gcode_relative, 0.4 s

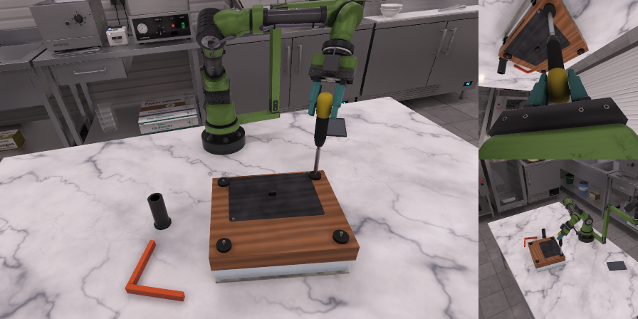R 409 179 296, 45 -38 -81, 64 77 0, 39. Camera 941 -127 592, -80 16 -58, 23 97 -5

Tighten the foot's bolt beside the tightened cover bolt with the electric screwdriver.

G91 G1 X-1.3 Y0.7 Z11.3 A0.0 B0.0 C0.0 S28.7
